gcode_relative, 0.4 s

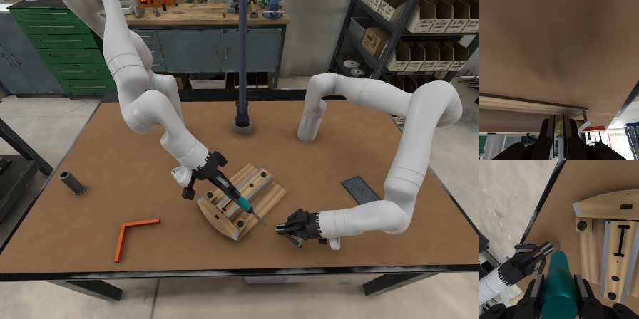R 535 -52 227, 16 57 -81, -72 -49 -49, 34. L 586 121 67, -21 -70 -69, 95 -31 3, 8. Camera 879 -33 772, -65 1 -76, 2 100 0

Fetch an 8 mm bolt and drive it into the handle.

T1 G91 G1 X-27.1 Y-28.5 Z45.6 A-9.6 B2.7 C-0.3 S0.0
T2 G91 G1 X-31.1 Y73.5 Z9.2 A7.3 B-11.3 C-11.8 S9.0
